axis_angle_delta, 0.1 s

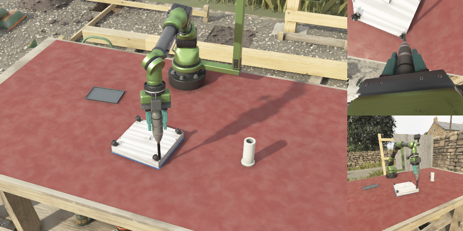R 561 101 181, 13 7 -99, -46 89 0, 39. Camera 1655 613 1116, -74 -31 -60, -37 93 -2

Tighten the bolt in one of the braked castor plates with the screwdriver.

position: 0.0 0.0 -0.5; rotation: 0.49 -0.84 -0.24 0.1; gripper: 2.9
